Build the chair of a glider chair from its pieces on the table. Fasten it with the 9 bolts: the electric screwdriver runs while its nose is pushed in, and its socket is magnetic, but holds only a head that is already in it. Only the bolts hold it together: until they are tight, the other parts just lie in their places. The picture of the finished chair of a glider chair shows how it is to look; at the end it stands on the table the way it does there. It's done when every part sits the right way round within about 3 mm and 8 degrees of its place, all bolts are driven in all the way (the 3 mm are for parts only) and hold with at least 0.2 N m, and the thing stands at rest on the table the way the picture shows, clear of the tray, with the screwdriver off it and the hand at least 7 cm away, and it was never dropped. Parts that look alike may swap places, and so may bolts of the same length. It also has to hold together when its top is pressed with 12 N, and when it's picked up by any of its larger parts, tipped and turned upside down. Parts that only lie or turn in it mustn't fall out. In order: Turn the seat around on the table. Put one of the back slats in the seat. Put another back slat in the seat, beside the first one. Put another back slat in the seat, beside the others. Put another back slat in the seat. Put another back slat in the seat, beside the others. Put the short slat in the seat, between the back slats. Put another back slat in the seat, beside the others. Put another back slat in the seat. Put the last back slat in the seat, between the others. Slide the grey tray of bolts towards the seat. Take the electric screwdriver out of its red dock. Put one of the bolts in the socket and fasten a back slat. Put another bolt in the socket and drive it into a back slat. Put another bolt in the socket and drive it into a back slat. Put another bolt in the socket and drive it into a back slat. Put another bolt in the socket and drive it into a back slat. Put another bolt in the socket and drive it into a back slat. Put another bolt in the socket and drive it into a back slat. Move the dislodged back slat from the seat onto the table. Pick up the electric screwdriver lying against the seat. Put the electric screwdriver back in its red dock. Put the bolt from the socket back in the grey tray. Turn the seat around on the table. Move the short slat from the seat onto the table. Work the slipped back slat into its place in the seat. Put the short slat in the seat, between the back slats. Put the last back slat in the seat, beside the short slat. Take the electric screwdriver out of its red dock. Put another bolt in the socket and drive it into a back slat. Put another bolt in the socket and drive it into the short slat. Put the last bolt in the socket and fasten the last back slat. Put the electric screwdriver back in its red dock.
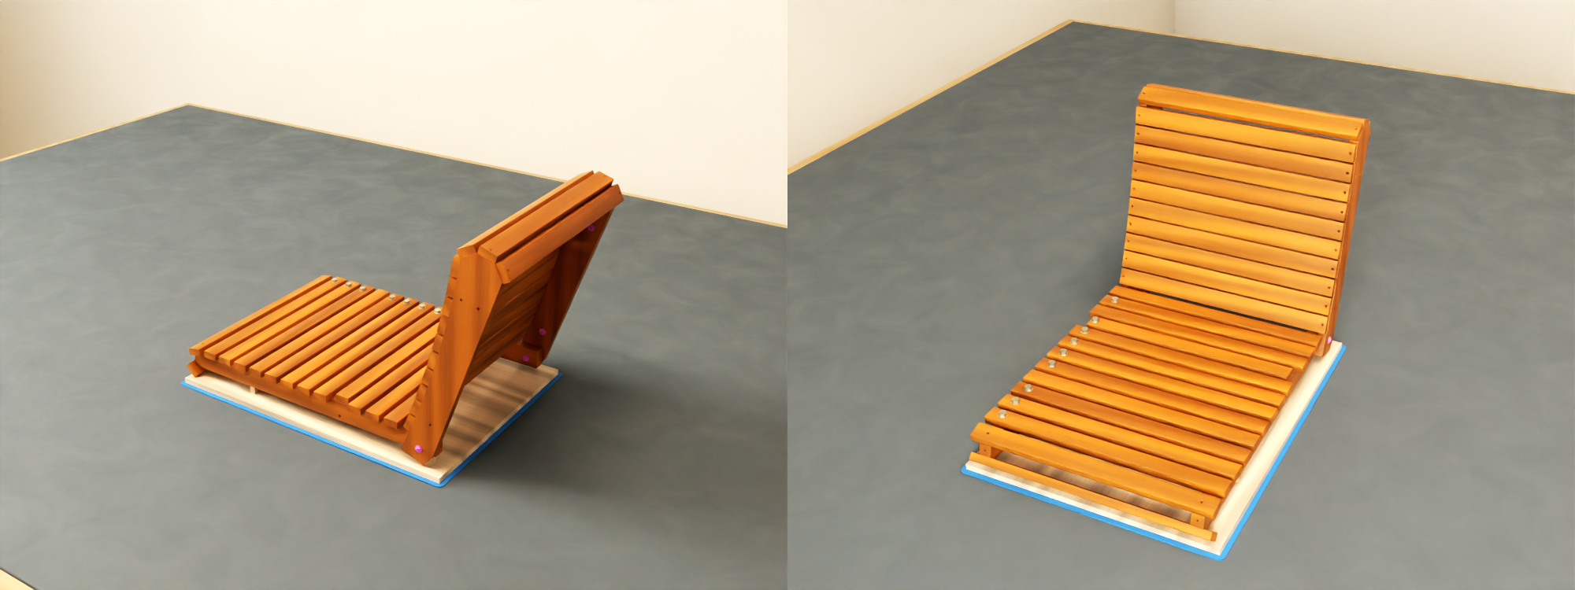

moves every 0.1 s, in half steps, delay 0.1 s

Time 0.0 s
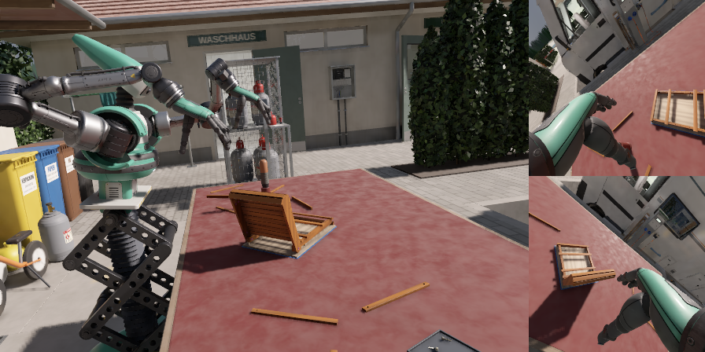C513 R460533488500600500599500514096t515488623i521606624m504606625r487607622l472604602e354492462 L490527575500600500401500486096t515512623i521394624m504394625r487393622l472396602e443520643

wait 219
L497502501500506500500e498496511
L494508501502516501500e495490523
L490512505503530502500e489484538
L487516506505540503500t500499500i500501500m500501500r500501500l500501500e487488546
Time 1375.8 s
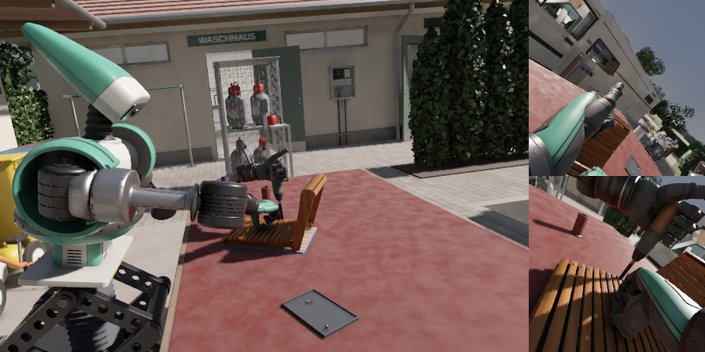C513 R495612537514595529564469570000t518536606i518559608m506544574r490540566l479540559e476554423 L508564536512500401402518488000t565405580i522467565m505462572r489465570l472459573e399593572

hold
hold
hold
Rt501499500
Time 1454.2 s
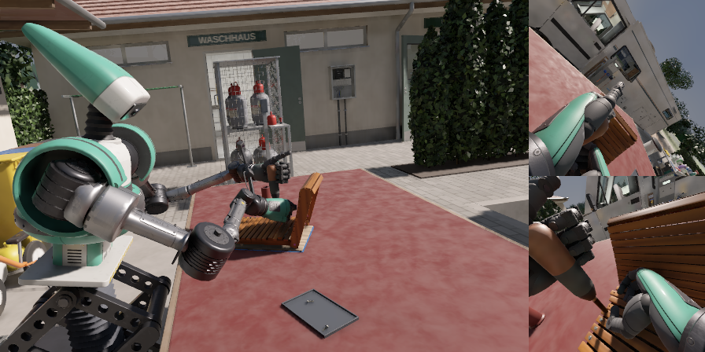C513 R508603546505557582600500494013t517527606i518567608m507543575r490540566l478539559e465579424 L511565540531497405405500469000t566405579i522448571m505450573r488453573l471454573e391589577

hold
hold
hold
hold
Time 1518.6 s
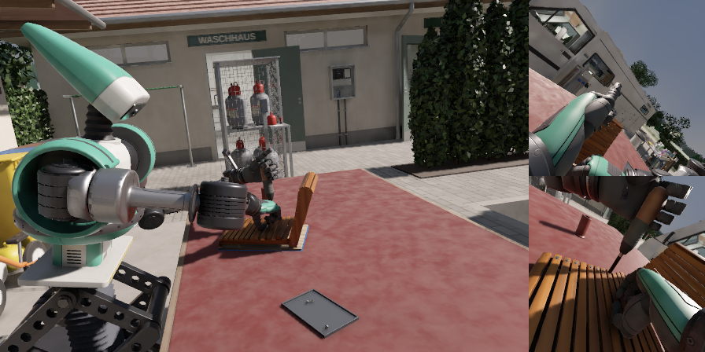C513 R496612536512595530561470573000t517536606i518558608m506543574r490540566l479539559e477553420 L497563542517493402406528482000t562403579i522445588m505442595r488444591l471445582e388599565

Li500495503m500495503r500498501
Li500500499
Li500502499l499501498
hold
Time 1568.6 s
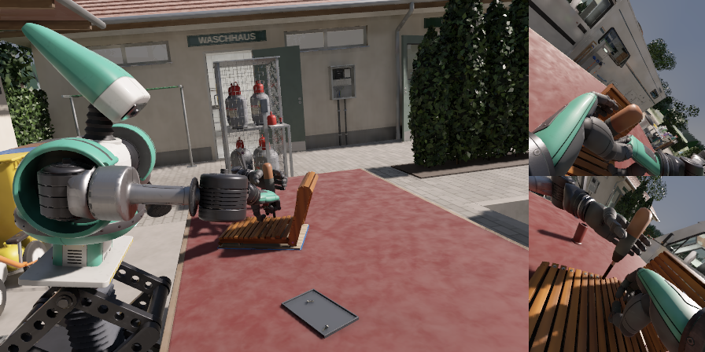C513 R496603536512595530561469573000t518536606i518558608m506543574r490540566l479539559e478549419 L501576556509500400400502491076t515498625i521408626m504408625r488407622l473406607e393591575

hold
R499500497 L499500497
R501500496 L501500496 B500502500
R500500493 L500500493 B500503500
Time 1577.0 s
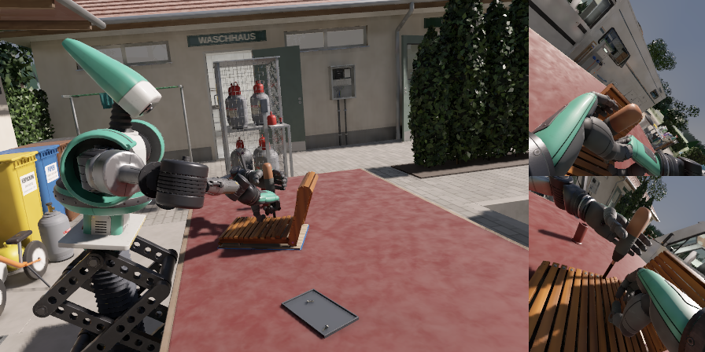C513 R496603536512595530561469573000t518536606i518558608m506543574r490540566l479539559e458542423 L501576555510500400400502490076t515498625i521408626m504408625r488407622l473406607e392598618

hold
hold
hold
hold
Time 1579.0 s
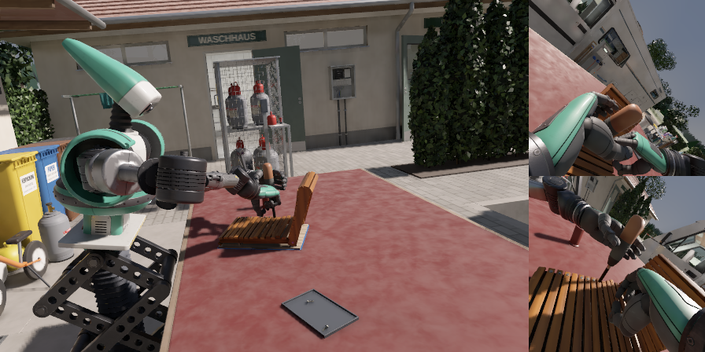C513 R497597536512595529563470572000t518536606i518558608m506543574r490540566l479539559e458539423 L501576555510500400400502490076t515498625i521408626m504408625r488407622l473406607e392598618

R542412509495530516500e515440529
R554408509493538517500
R560406511492544519500
R564412511492548523500e523444560
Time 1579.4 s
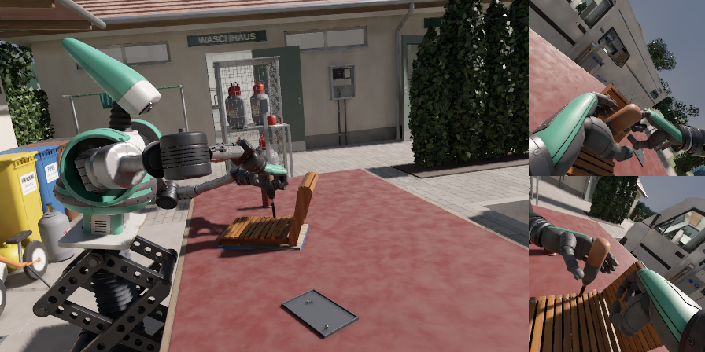C513 R505580537507597524580480557000t518536606i518558608m506543574r490540566l479539559e460528428 L501576555510500400400502490076t515498625i521408626m504408625r488407622l473406607e392597618

R571414513491550525500
R575420513492552526500
R578422513491554528500
R576436512490554527500
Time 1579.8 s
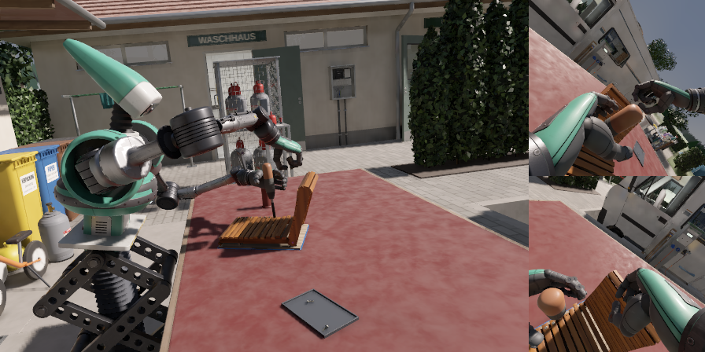C513 R521562540495598518598501521000t518536606i518558608m506543574r490540566l479539559e466517446 L501576555510500400400502490076t515498625i521408626m504408625r488407622l473406607e392598618

R572450511489552524500e511470608
R564468511491546521500
R558484509493542517500
R546508506495534516500
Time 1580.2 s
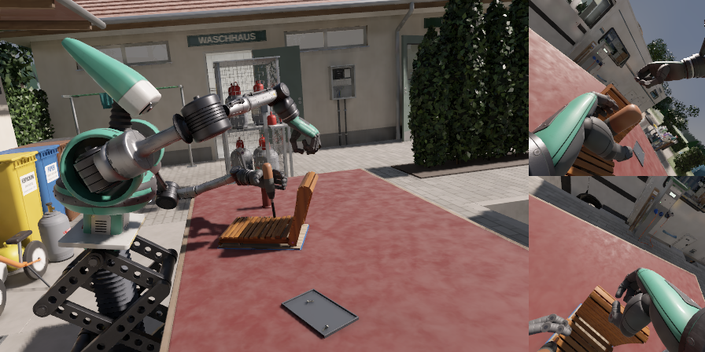C513 R533554541485598516598516492000t518536606i518558608m506543574r490540566l479539559e467513462 L501575555510500400400503490076t515498625i521408626m504408625r488407622l473406607e392597618

R534526506495526511500
R518534505497514505500
R505534503
R500520500
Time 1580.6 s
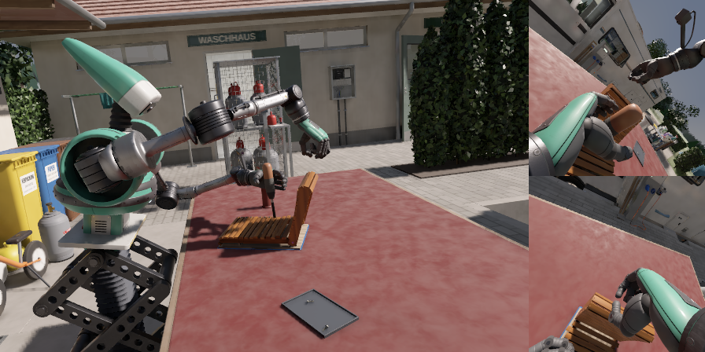C513 R538559543480597516594523477000t518536606i518558608m506543574r490540566l479539559e468516476 L501576555510500400400502490076t515498625i521408626m504408625r488407622l473406607e391598618

R498510499
R500502500500502500500
hold
hold
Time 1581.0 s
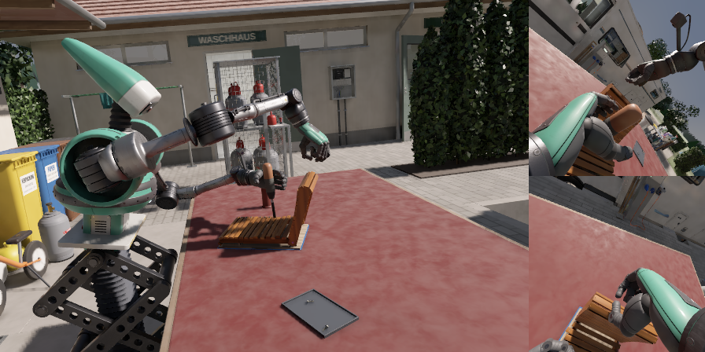C513 R538561543481597516594523476000t518536606i518558608m506543574r490540566l479539559e468517476 L501576555510500400400502490076t515498625i521408626m504408625r488407622l473406607e392598618

hold
hold
hold
hold
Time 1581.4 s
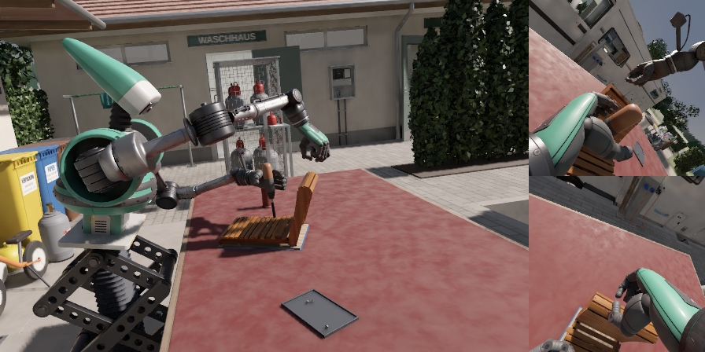C513 R538561543481597516594523476000t518536606i518558608m506543574r490540566l479539559e468517476 L501576555510500400400502490076t515498625i521408626m504408625r488407622l473406607e392598618

Rt500498502i500502502m500500501
Rt500490511i498512512m500501512r500499504l500500501
Rt500474518i497529517m498516536r499500525l502496514
Rt499462516i501541513m498547548r497531552l499512540
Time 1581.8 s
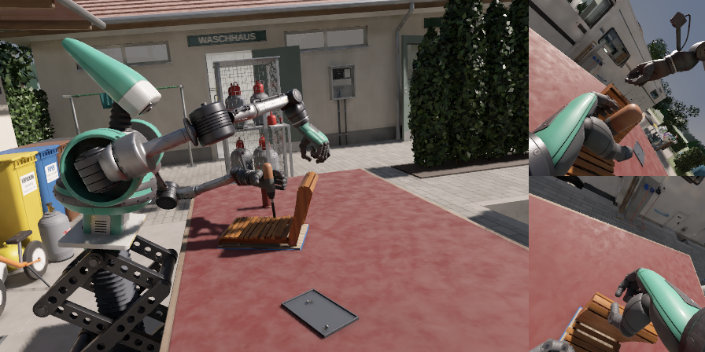C513 R538561543481597516594523476009t518531613i517565617m506543581r490539569l479539560e468517476 L501576555510500400400502490076t515498625i521408626m504408625r488407622l473406607e392598618

Rt498463506i503535503m498559537r497557550l493545547
Rt498480500i505518498m500547515r498565528l491567527
Rt498489497i503505498l492554503
Ri502503499m500508499l499526493
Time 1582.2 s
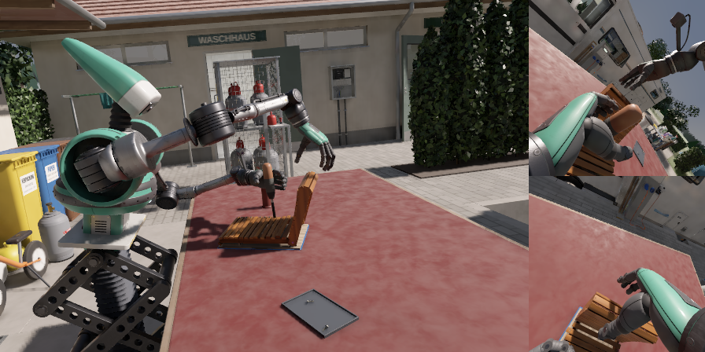C513 R538561543481597516594523476095t516492624i520602625m504601626r487597623l472590609e468517476 L501576555510500400400502490076t515498625i521408626m504408625r488407622l473406607e392598618

Rr500505499l501507496
Rt500498500
hold
hold
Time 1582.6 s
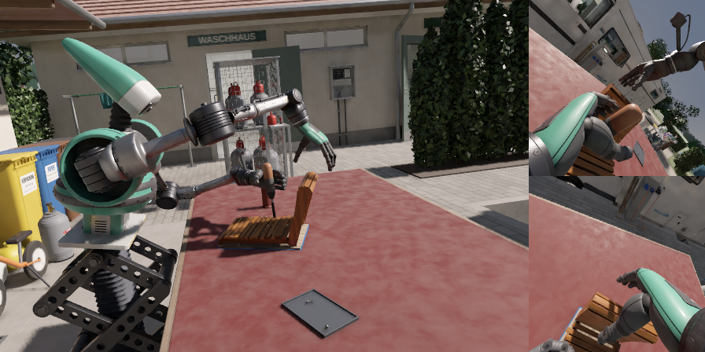C513 R538561543481597516594523476096t515488623i521603625m504606625r487606622l472604602e468517476 L501576555510500400400502490076t515498625i521408626m504408625r488407622l473406607e392598618

Rt500507501i500499500m500498500r500499500l500499501
Rt500513501i500494500m500492500r500493500l500495503
Rt500514501i500490500m500488500r500489500l500492504
Rt500506500m500488500r500489500l500492504
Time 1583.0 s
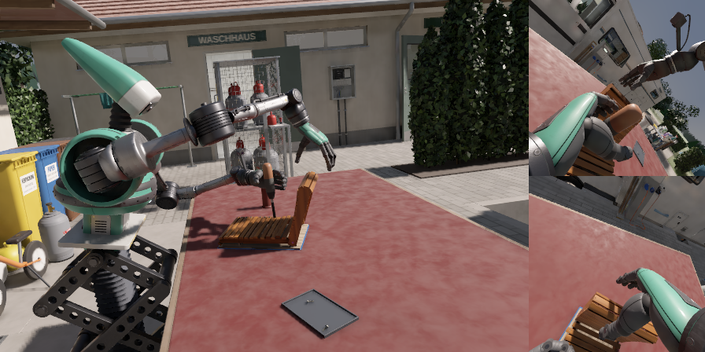C513 R538561543481597516594523476088t515497624i521598626m504601625r487602622l472601604e468517476 L501576555510500400400502490076t515498625i521408626m504408625r488407622l473406607e392598618

Rt500504501i500501500m500499501
Rt500518500i500494501m500496500r500495500l500496502
Rt501530498i500487501m500493500
Rt502540493i500479500m500488499
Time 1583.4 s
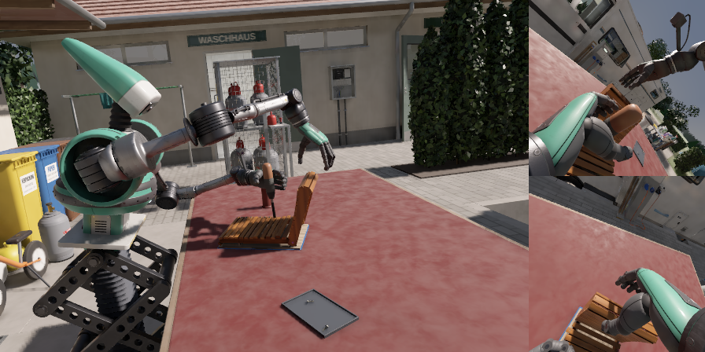C513 R538561543481597516594523476067t515510625i521591626m504594626r487592622l472594607e468517476 L501576555510500400400502490076t515498625i521408626m504408625r488407622l473406607e392598618

Rt500489500i500501499m500497500r500498500l501498501
Rt499475502i500509499m500503500r500499500l500499500
hold
Rl500501500
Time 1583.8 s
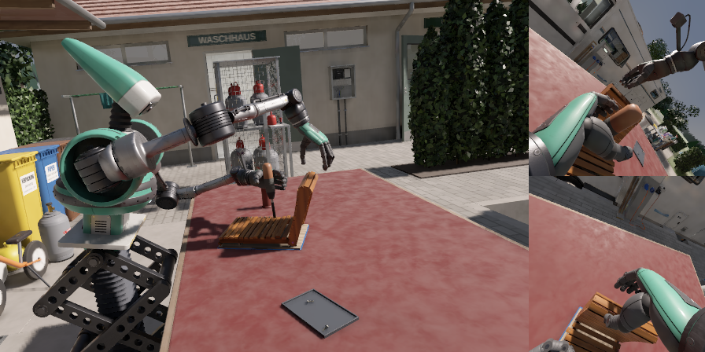C513 R538561543481597516594523476067t515507625i521589626m504590625r487590622l472591608e468517476 L501576555510500400400502490076t515498625i521408626m504408625r488407622l473406607e392598618

Rt500496499l501500500
hold
Rl501500500
Rr500501500l500501500
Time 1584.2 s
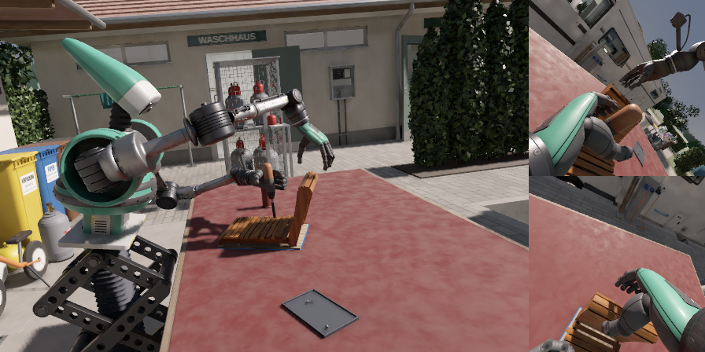C513 R538561543481597516594523476072t515504624i521590626m504590625r487590622l473591608e468517476 L501576555510500400400502490076t515498625i521408626m504408625r488407622l473406607e392598618

Rt500494500i500506500m500506500r500506500l499506498
Rt500488500i500512500m500512500r500511500l499509496
Rt500485499i500514499m500515500r500511500l499511495
Rr500509500
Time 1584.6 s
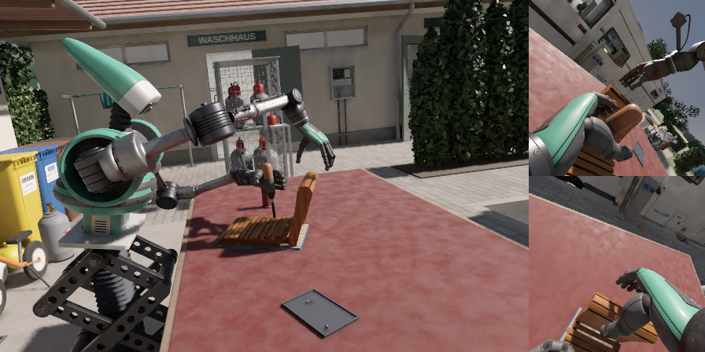C513 R538561543481597516594523476090t515495624i521600626m504599625r487599622l472598605e468517476 L501576555510500400400502490076t515498625i521408626m504408625r488407622l473406607e392598618

Ri500504499r500506500
hold
hold
hold
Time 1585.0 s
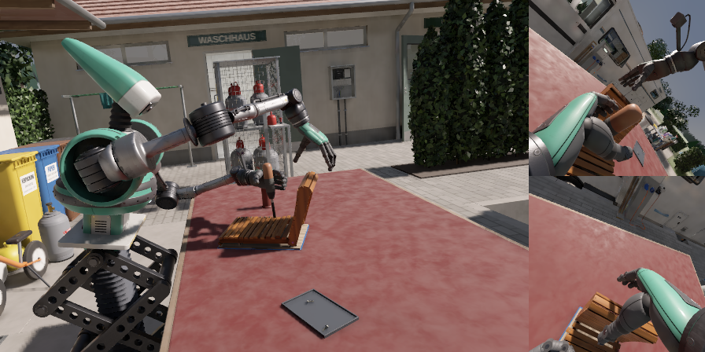C513 R538561543481597516594523476096t515488623i521606624m504606625r487606622l472603603e468517476 L501576555510500400400502490076t515498625i521408626m504408625r488407622l473406607e392598618

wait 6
Rt500507501i500493501m500497500r500498500l500497501
Rt500513501i500488501m500492500r500492500l500493504
Rt500514501i500486501m500488500r500489500l500491504
Rt500506500i500495500m500488500r500490499l500495502
Rt500504500i500496500m500495500r500496500
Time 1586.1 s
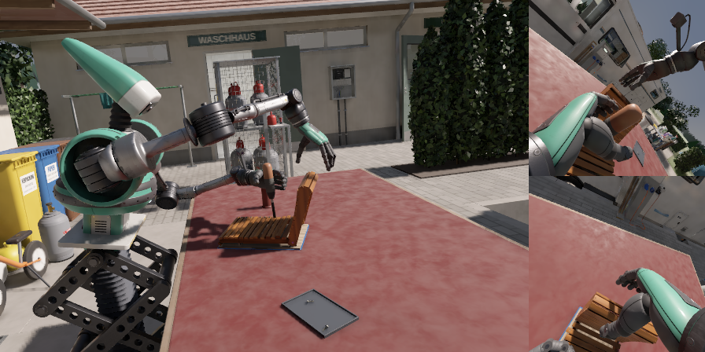C513 R538561543481597516594523476082t515499624i521594625m504599625r487599622l472596607e468517476 L501576555510500400400502490076t515498625i521408626m504408625r488407622l473406607e392598618

Ri501500500m501500500r500496500l500499501
Rt500508500i500496500m501500500r500497500
Rt500501500i500499500m500497500
hold
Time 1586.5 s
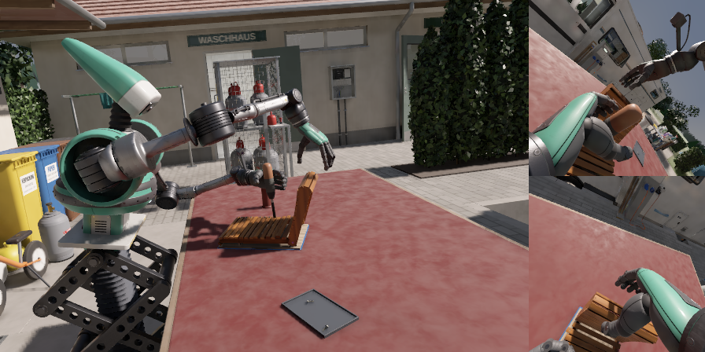C513 R538561543481597516594523476074t515504624i521591625m505594625r487592622l472593608e468517476 L501576555510500400400502490076t515498625i521408626m504408625r488407622l473406607e392598618

Rr500499500
hold
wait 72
R497506501 L500496500500502500500t500496500i500502499m500505500r500505500l500506502
R494522506 L499490502500506500500
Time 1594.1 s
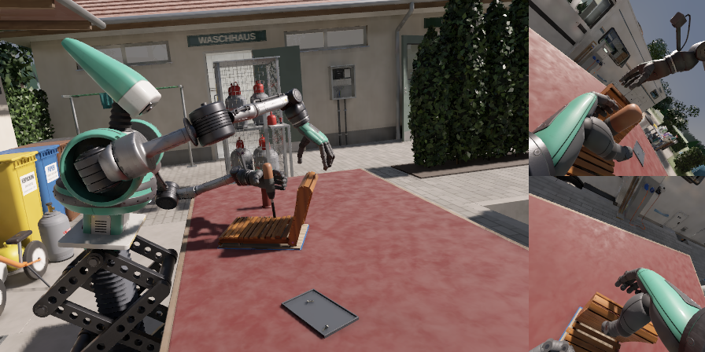C513 R538561543481597516594523476072t515504624i521590625m504591625r487591622l472591609e468517476 L501576555510500400400502490076t515498625i521408626m504408625r488407622l473406607e392598618

R492540509 L499484502499512497500t500496500i500503500m500505500r500505500
R491550511e505512496 L498480503499514497500t500496500i500505500m500504500r500503500
R492550509 L499480504499514497500t501492500i500506500m500502500e522498503
R491542506 L499482504501514498500t501479499i500512500m500505500
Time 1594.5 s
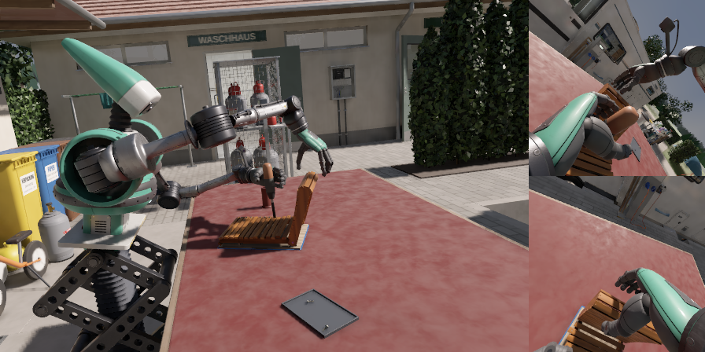C513 R537568544481597516594523476072t515504624i521590625m504591625r487591622l472591609e469519475 L500573556503500400400504497067t515494625i521412625m504413625r488413622l473412609e394598618

R494522506 L498472503499514497500t502469495i500517499m500509499
R492522502 L494484501498514499500t500505500i500498500m500499500
R496512502 L499482502499512497500m500497500
Lt499522502
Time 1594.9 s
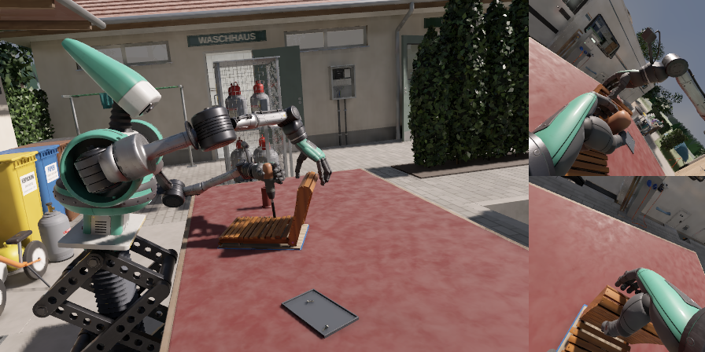C513 R535575545481597516594523476072t515504624i521590625m504591625r487591622l472591609e469521475 L499569556493499400400505507034t516471623i521426625m504420625r488414622l473412609e398596618

L500496500t499509500
hold
Rt500505500i500495500m500496500r500496500l500495501 Lt500495500i500505500m500504500r500505500l500504500
Rt500506500m500495500r500495500l500495501 Lm500505500l500505500
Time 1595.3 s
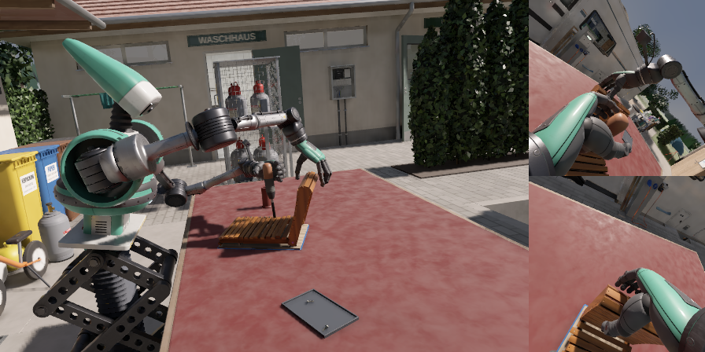C513 R535575546481597516594523476072t515504624i521590625m504591625r487591622l472591609e470521475 L500568556490499400401506510062t515492625i521415625m504415625r488414622l473412609e400596618

Rt500506500i500495500m500495500r500495500l500496500 Li500505500m500505500r500505500
Rt500505500i500495500m500495500r500495500l499501499 Lt500496500i500505500m500505500r500505500l500504500
Rt500505500i500495500m500495500r500495500l499503498 Lt500496500m500504500r500505500l500504500
Rt500504500i500495500m500495500r500495500l499504498 Lt500496500
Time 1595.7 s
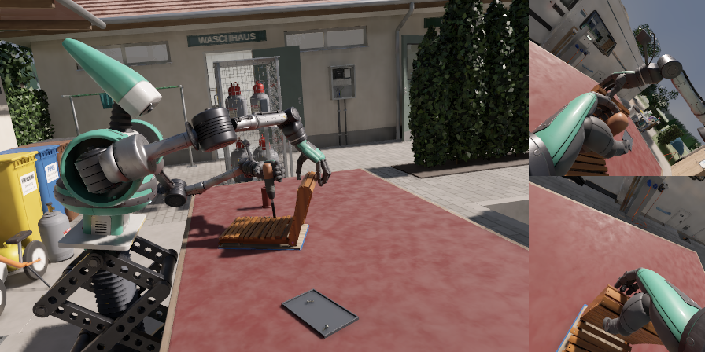C513 R535575546481597516594523476060t515510624i521584625m504585625r487585622l473582611e470521475 L500568556490500400401506510051t515487625i521421625m504421625r488420622l473418609e400596618

Rt500504500i500495500m500495500r500495500l499508498 Lt500494499i500503500
Rt500504500i500495500m500495500r500495500 Lt501485497i500509499m500504499
Rt500504500i500495500m500495500r500495500 Lt500500499i501500500m500500501
Rt500504500i500495500m500495500r500495500 Lt500504500m500499500
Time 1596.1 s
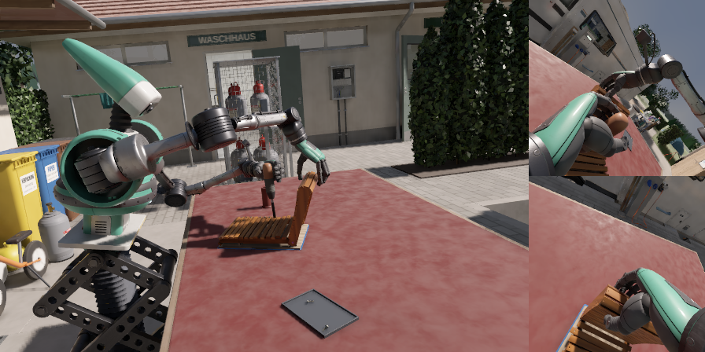C513 R535575546481597516594523476048t515515624i521578625m504579625r487579622l473588610e470521475 L499568556490500400401506510039t515479624i521426625m504424625r488423622l473421609e400596618

Rt500504500i500495500m500495500r500495500
Ri500495500m500495500r500495500 Lt500503501i500498500
Rt500503500i500499500m500495500r500495500 Lt500501501
Rt500503500m500495500r500495500
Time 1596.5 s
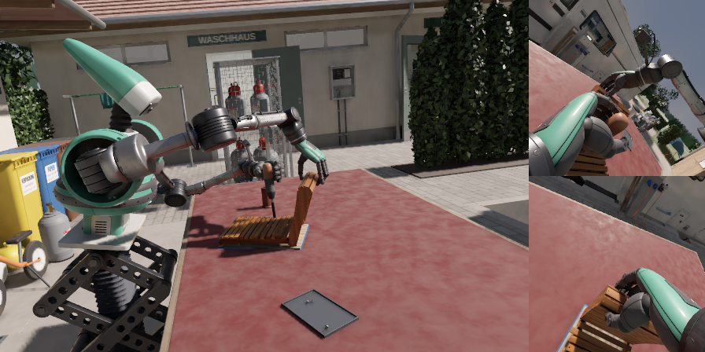C513 R535575546481597516594523476039t515519624i521573626m504572625r487573622l472590609e470521475 L500568556490500400401506510044t515482624i521424625m504423625r488423622l473421609e400596618

Rt500499500i500501500m500495500r500495500
Rm500495500r500499500
Rm500495500
Rt501514498i500492499m500497499r500497499
